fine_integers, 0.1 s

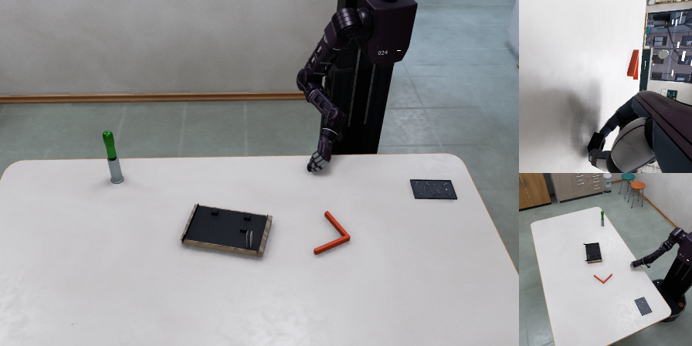R 325 -350 14, 0 -71 -71, 100 -1 0, 9, tips 12 25 104, 13 55 105, 6 37 56, -8 35 50, -18 34 45. Base. Camera 1756 -918 1328, -73 19 -66, 24 97 1
32514,-34955,1439,17653,17534,-7332,861,1250,2488,10394,1288,5497,10454,554,3721,5603,-806,3471,4967,-1782,3384,4523,0,0,0

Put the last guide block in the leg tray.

32535,-34952,2178,17653,17533,-7331,0,1299,2870,10296,1306,5180,10363,548,3725,5609,-813,3486,4944,-1753,3384,4520,1,-2,0
